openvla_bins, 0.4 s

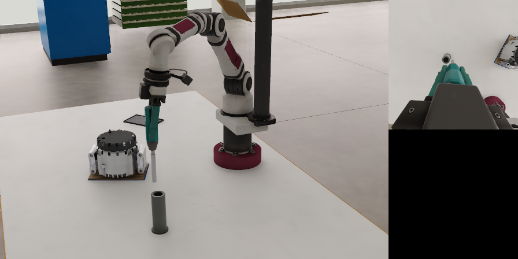R -114 11 1419, -12 93 33, -25 -35 90, 31. Camera 1561, -2 -93 -36

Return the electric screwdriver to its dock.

135 150 117 128 127 128 0
